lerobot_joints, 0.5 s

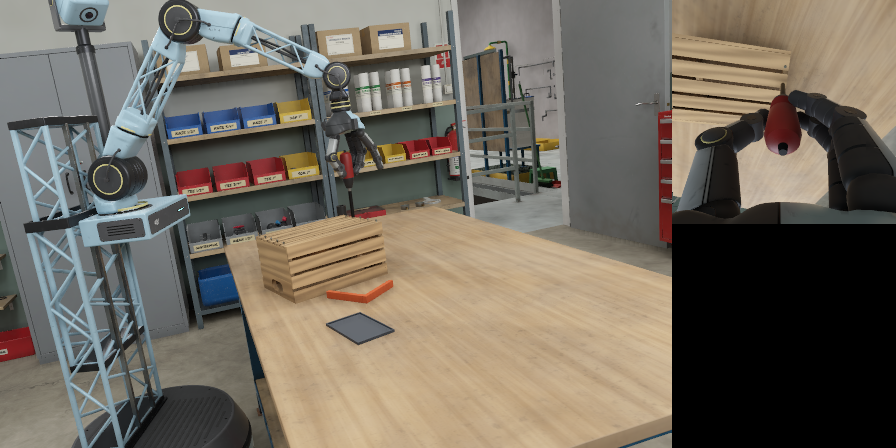R joints 1 30 6 92 -2 58 -34, 762 48 1073, 1 2 -100, 77 64 2, 26, tips 0 -27 175, 30 14 177, 0 22 177, -30 95 176. Torso joints 505. Base. Camera 860 -1593 1250, -10 97 -20, 99 7 -13
{"j1.pos": 0.9, "j2.pos": 30.2, "j3.pos": 6.1, "j4.pos": 91.8, "j5.pos": -2.1, "j6.pos": 57.6, "j7.pos": -34.1, "grip.pos": 17, "thumb_x.pos": 0.0, "thumb_y.pos": -27.5, "thumb_z.pos": 175.5, "index_x.pos": 30.3, "index_y.pos": 14.0, "index_z.pos": 177.1, "middle_x.pos": 0.0, "middle_y.pos": 21.8, "middle_z.pos": 177.3, "ring_x.pos": -30.3, "ring_y.pos": 94.6, "ring_z.pos": 176.0, "t1.pos": 505.5, "forward.pos": 0.0, "left.pos": 0.0, "turn_left.pos": 0.0}

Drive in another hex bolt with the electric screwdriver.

{"j1.pos": 0.9, "j2.pos": 30.3, "j3.pos": 6.0, "j4.pos": 92.3, "j5.pos": -2.1, "j6.pos": 57.0, "j7.pos": -34.0, "grip.pos": 7, "thumb_x.pos": 0.0, "thumb_y.pos": -5.6, "thumb_z.pos": 167.5, "index_x.pos": 30.3, "index_y.pos": -4.1, "index_z.pos": 169.0, "middle_x.pos": 0.0, "middle_y.pos": 3.8, "middle_z.pos": 170.8, "ring_x.pos": -30.3, "ring_y.pos": 95.5, "ring_z.pos": 176.2, "t1.pos": 505.2, "forward.pos": 0.0, "left.pos": 0.0, "turn_left.pos": 0.0}
